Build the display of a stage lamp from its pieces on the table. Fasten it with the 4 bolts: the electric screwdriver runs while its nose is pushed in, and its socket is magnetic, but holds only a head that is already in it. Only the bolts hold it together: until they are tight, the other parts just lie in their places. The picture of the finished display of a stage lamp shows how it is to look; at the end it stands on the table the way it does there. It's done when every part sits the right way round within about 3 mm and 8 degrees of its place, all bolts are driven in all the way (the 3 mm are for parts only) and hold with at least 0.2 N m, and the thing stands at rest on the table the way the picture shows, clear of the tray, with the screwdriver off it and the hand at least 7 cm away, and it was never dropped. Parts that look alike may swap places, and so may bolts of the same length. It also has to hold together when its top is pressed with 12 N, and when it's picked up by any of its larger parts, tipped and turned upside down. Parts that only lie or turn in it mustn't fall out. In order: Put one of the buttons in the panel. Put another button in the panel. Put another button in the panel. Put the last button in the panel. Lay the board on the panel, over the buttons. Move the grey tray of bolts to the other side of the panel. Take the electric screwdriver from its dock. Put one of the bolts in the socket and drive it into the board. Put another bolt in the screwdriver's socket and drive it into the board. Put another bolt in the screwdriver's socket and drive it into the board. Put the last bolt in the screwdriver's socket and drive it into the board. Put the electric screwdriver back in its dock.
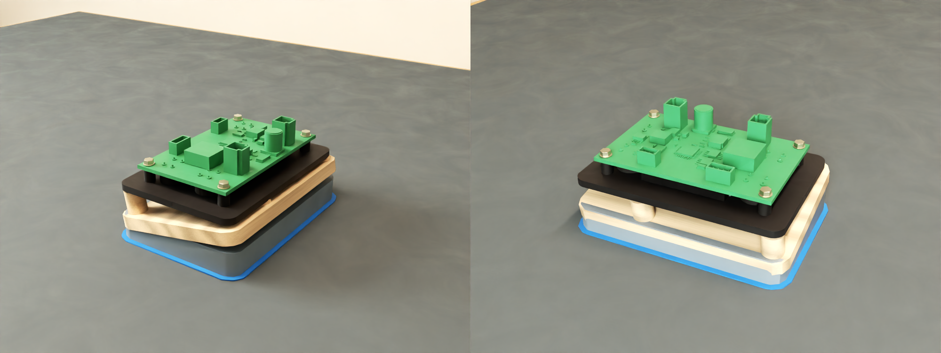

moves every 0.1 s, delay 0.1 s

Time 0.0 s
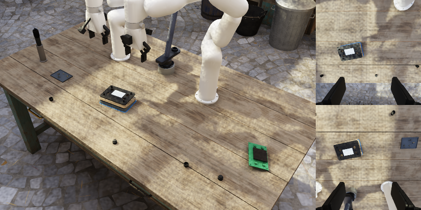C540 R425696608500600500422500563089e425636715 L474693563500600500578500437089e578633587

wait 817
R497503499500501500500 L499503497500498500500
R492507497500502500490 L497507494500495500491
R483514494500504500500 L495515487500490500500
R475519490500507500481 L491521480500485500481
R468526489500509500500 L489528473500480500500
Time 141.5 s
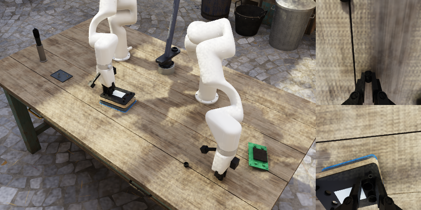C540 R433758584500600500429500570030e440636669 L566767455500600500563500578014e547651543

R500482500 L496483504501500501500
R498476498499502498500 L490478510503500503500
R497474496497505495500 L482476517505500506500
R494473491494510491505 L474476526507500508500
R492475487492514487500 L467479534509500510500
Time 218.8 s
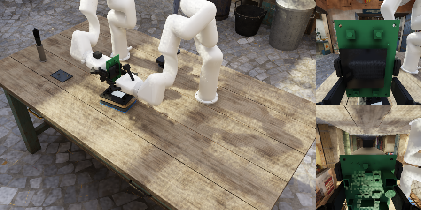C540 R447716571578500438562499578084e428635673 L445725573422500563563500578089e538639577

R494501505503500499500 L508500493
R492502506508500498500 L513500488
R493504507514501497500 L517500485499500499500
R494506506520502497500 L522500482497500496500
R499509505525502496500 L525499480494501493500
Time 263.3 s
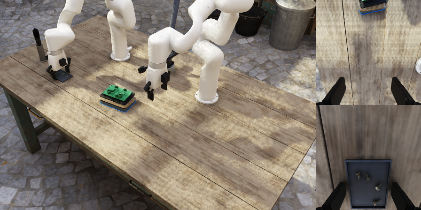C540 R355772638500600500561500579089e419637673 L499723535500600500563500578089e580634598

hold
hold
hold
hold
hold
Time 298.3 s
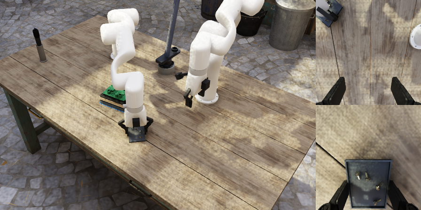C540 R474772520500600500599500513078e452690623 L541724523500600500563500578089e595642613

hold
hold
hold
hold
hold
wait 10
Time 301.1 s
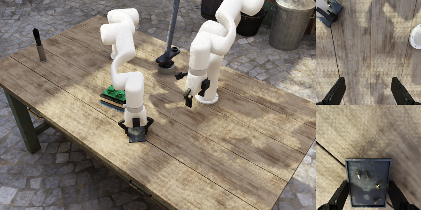C540 R474771519500600499599500513084e452690623 L541724523500600500563500578089e595642613

hold
hold
R500499500
R500495501
R499489501
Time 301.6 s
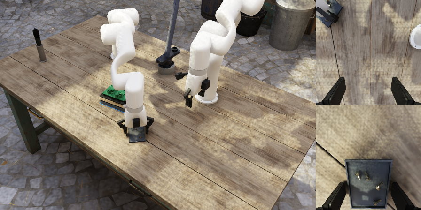C540 R474772520500600500599500513089e452691623 L541724523500600500563500578089e595642613

R497483501500499500500
R492480505 L498501500500499500495
R485478511500498500500 L494503499500497500500
R475478517500496500496 L487506498500493500482
R465481523500495500500 L479511496500487499500
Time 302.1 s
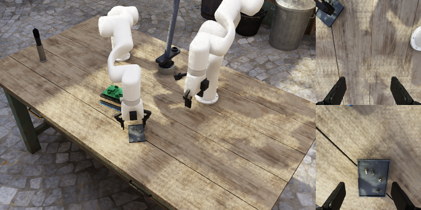C540 R469762523500600500599500516089e450681625 L539725523500600500561500580084e595641613

R459486527501495500494 L470516495501482498471
R458486529501494500504 L460521494501477498500
R458486529500494500500 L455522493500474498467
R457487530500494500500 L452523494500473497500
R456488530501494500496 L453523494500473496474
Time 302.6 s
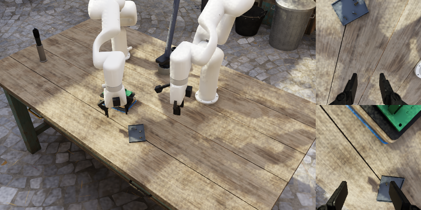C540 R447754537500600499596501526083e441659636 L520734520504600502526497597042e580634599

R457487529501494500500 L454523494500473495500
R457488529501494500500 L454523494501474493487
R455487529500495500500 L452524494501474492500
R457487530501495500495 L455524493500474491496
R460487531501494500500 L459524494500476491500
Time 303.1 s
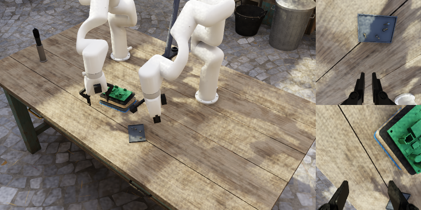C540 R424747552500600499593501536077e433647649 L496747516514599509477495597014e555633579

R460487533501494500500 L467524494500480492500
R459487536500494500500 L474526496499485493500
R462486537500494500497 L484525497499491496500
R464487538501494500500 L491521498499496499500
R464486538501494500500 L498517498500498500503
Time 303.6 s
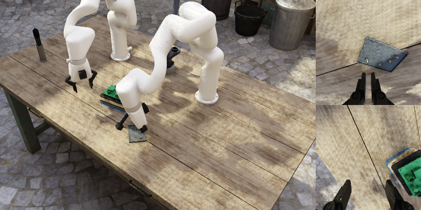C540 R404741570500600499588501547071e429639664 L482759514523596513450500587011e536642566

R464487538501494500500 L499511500500500500503
R464487538500494500496 L501507500500500500503
R464487538500494499500 L500502499499500501496
R464487537500495500500
R465487537501494500500 L500500500500500500500
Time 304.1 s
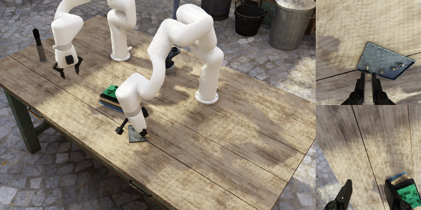C540 R384733590500600499583500556067e430634677 L481764514523596513450500586015e533645564

R465487538501494500496 L501500501500500500506
R463486538500494500500
R464486538500494500500 L500499500500500500500
R464486538501494500500
R465486538501495500497
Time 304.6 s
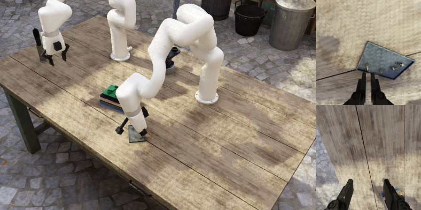C540 R365726610500600500576500565063e431632687 L482764514523596513449500586010e534644564

R466487538500494500507
R467487541500494500500
R470487541500494500500
R471486543501494500500
R471486544500494500500
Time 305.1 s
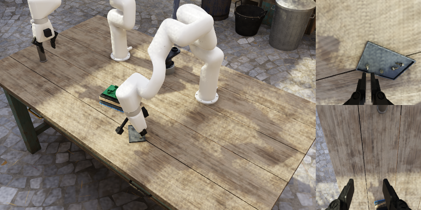C540 R348720631500600500568500573060e431632691 L482764514523596513449500586010e533644564

R472487544500494500500
R473487545500495500500
R473487545501494500500
R472487546501494500500
R473489543500494500500
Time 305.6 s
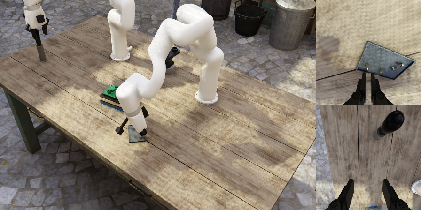C540 R332712655500600500559500581060e431632694 L482764514523596513449500586010e533644564

R473487544500495500500
R474488544500495500500
R476492538500495500500
R481498531501496500500
R485503523501497500500
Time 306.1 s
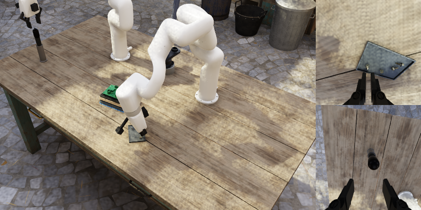C540 R319707676500600500551500586060e425633692 L482764514523596513449500586010e533644564

R491505514500498500500
R497507507500499500500
R499505501
hold
R500501499
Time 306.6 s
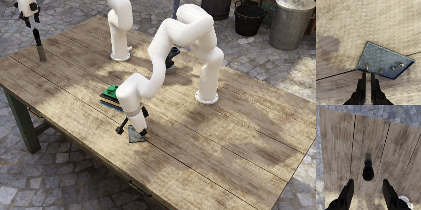C540 R316709681500600500549500587060e421634690 L482764514523596513450500586010e533644564

hold
hold
hold
R500500500
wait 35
R500501500
R501504500
R501508499
R501515499
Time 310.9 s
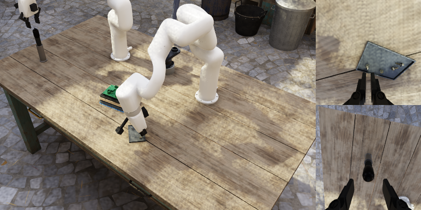C540 R316711681500600500549500587060e421634690 L482764514523596513449500586010e533644564

R502520498
R502524499
R501522499
R501522501
R500520501
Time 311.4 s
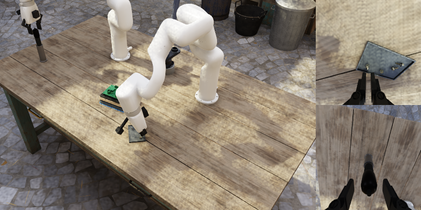C540 R317721681500600500549500587060e420634689 L482764514523596513449500586010e533644564

R499513500
R500509500
hold
R501502500
hold
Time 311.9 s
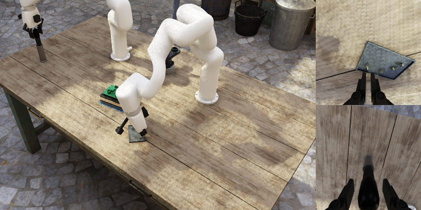C540 R316727681500600500549500587060e418635688 L482764514523596513449500586010e533644564

R500500500500500500460
R500500500500500500460
R500500500500500500460
R500500500500500500460
R500499500500500500463
hold
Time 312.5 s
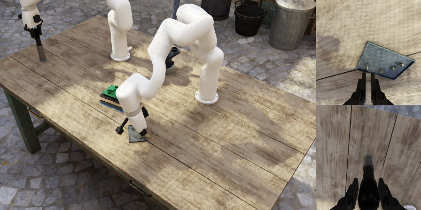C540 R317727681500600500549500587038e418635688 L482764514523596513449500586010e533644564

hold
hold
hold
hold
hold
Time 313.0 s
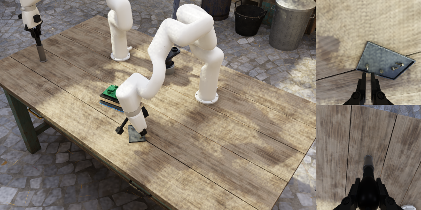C540 R317727681500600500549500587034e418634688 L482764514523596513449500586010e533644564

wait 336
L500500500500499500500
L499500499502496499500
L498501499503492497505
L498502498504487495500
L498502499505484494503
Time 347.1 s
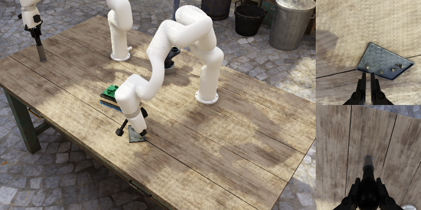C540 R317727681500600500549500587034e418635688 L481764514524595518443499582010e532646563

L498501497505484494500
L497502498505486494500
L498504499504490496500
L499505500502494497500
L499504499
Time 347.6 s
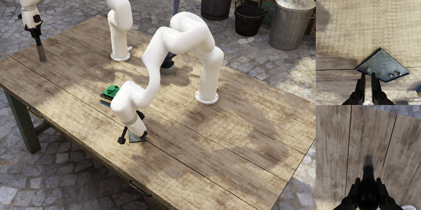C540 R317727681500600500549500587034e418635688 L480766513527591532425500566013e527652557

L499503501
L501503500
L500503500
L499503500
hold
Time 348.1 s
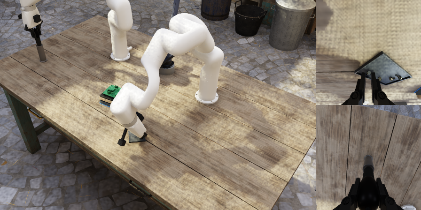C540 R317727681500600500549500587034e418635688 L480767513528591532424500565013e526653557

L500501500
L500501500
hold
hold
hold
hold
hold
hold
L500501500
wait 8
L500500500
L500499500500500500494
hold
hold
hold
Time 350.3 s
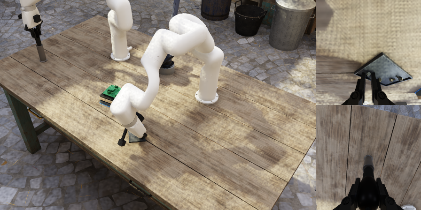C540 R317727681500600500549500587034e418635688 L480768513527591532424500565013e526653556

hold
hold
hold
hold
L500500500500500500497
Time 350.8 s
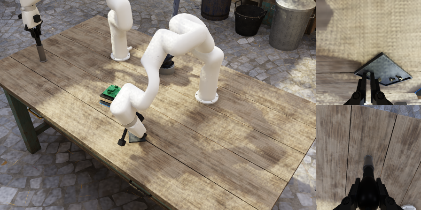C540 R317727681500600500549500587034e418635688 L480768513527591532424500565009e526653556

hold
hold
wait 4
L500497500
L499494500500501500500
L496492500500507501500
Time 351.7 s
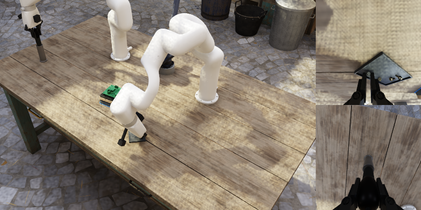C540 R317727681500600500549500587034e418635688 L480767513527591532424500565008e526653557

L492492502500513500500
L489496503500517500500
L488502502500516500500
L494506500500511499500
L496506501
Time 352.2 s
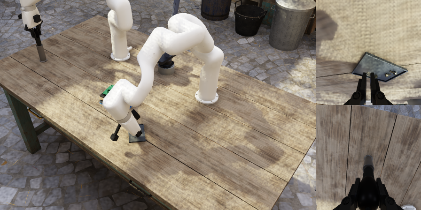C540 R317727681500600500549500587034e418635688 L476765513534591525441500581008e524654558

L499505500
L501504500
L500502500
L500502500500500500505
L500501500
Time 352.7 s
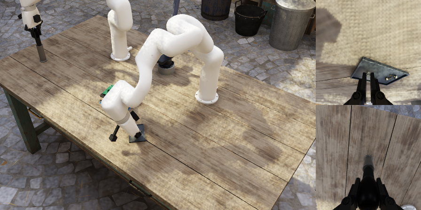C540 R317727681500600500549500587034e418635688 L475767514535591524443500582008e523655557

hold
hold
hold
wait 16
L500496500
L500493500500501501503
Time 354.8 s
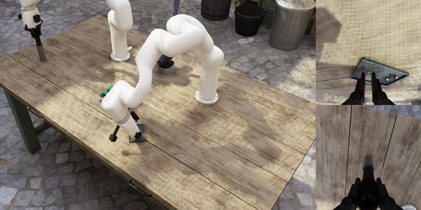C540 R317727681500600500549500587034e418635688 L475767514535591524443500582014e523655557

L501489500499504504500
L503489500498507506497
L503491500496512510500
L504496501495516513494
L505501501494517513500
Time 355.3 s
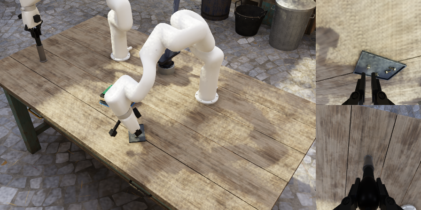C540 R317727681500600500549500587034e418635688 L476763513529594518453498588010e528649561

L505504500494516511500
L502504500496511508500
L502504500498506504500
L501502499499503502500
hold
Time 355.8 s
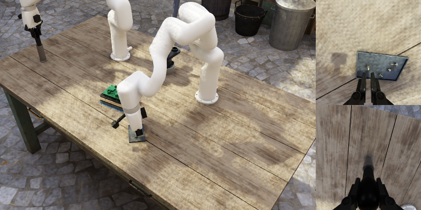C540 R317727681500600500549500587034e418635688 L477764514515599505474499597010e536643565

hold
hold
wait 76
L500501500
L500504500499499500500
L500506500
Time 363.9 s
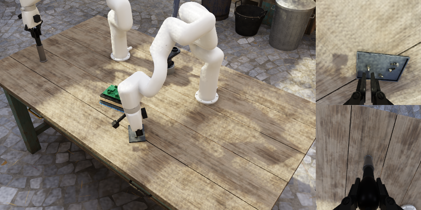C540 R317727681500600500549500587034e418635688 L478765513515599504475500597010e536643565

L500507501500499500500
L500505500
L500505500
L500504500
L500503500
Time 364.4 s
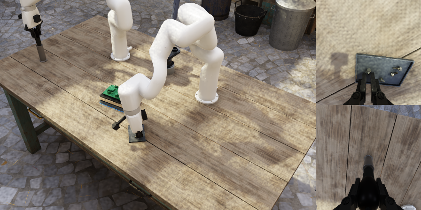C540 R317727681500600500549500587034e418635688 L478768514515599504474500597010e535644565

L500501500
L500501500
L500501500
hold
hold
